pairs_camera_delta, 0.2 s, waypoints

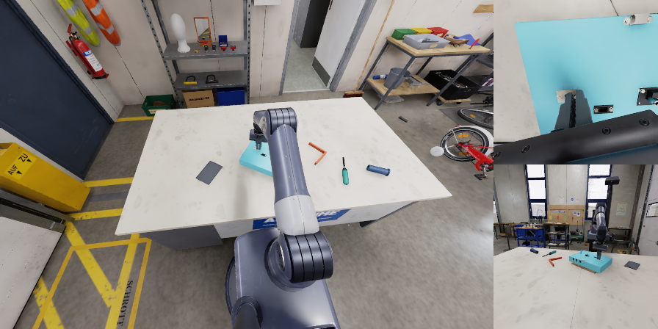R 73 -105 1015, 0 60 80, 98 16 -13, 5. Base. Head -6 54. Camera 842, 0 -59 -81

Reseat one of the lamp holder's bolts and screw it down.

position x=+0 y=+1 z=+1 rotation rx=+0.0 ry=+0.3 rz=+0.2 grip=-5
